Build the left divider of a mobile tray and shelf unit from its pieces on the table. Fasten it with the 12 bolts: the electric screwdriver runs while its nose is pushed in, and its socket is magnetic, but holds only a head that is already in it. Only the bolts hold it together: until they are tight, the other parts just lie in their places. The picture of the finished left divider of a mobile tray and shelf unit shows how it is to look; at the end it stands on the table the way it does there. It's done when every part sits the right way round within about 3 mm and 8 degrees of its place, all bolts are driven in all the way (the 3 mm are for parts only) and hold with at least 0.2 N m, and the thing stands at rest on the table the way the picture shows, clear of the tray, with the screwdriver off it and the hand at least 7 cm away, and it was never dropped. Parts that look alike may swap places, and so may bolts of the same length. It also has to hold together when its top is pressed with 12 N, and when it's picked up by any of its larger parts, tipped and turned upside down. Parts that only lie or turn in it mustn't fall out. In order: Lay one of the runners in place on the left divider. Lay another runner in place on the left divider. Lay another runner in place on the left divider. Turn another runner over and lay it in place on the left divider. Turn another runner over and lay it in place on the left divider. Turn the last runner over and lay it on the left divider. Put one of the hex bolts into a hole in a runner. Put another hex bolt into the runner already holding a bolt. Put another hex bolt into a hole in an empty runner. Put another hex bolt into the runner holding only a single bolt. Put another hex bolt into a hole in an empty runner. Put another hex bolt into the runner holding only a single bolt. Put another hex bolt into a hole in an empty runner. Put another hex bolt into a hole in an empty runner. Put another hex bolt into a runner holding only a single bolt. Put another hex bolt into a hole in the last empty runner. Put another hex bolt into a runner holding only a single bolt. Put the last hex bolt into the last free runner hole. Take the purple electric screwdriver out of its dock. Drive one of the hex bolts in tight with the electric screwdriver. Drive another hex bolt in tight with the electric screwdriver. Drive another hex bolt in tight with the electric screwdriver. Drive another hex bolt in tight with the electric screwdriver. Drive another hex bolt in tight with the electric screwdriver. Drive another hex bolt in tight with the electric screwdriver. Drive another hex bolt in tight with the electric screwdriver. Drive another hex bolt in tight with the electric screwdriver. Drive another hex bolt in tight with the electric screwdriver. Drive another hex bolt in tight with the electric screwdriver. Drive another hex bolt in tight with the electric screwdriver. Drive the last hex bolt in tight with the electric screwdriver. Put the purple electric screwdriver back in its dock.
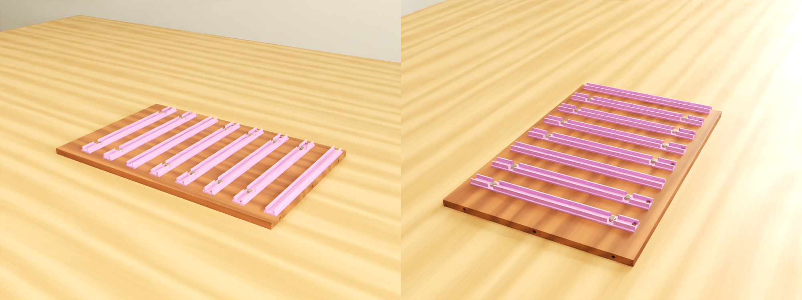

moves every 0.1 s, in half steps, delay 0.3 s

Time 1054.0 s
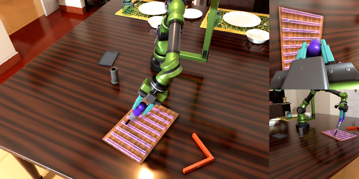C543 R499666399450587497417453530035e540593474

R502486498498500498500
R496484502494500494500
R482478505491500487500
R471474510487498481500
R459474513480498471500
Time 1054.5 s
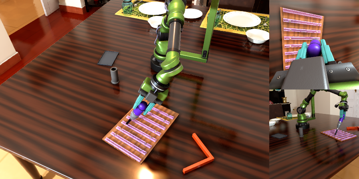C543 R500665398451587496416455530035e540593474

R451474515476500464500
R451480513476502466500
R457488511478500471500
R467492510483500479500
R477494509491502487500
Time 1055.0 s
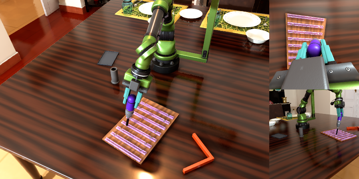C543 R490659401475595480408483535035e530586483

R490496503
R496496502498500500500
hold
R500498500
hold
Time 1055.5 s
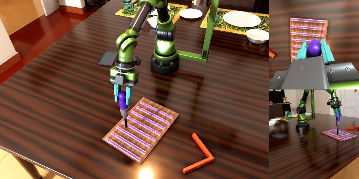C543 R484658403488595471407499537035e523585488

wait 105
R498498500
R490500501
R482502501
R476504499
R474504498
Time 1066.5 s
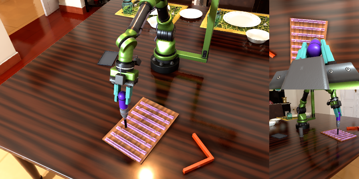C543 R483658403487595470407499537035e523584488

R482504499
R492502500
R498504502
R500504502
R500502500
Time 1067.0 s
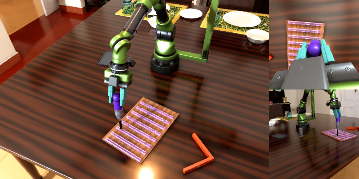C543 R478659403487595470407499537035e520586487

R500500500
hold
hold
R500498502
hold
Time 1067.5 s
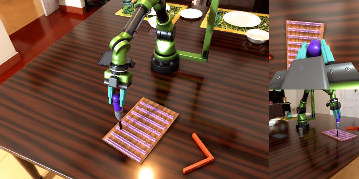C543 R478660403487595470407499537035e520586487

hold
hold
hold
hold
hold
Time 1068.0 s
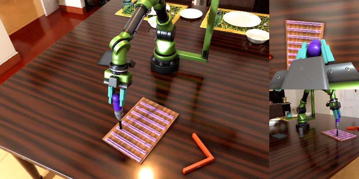C543 R478660403487595470407499537035e520586487

hold
hold
hold
hold
hold
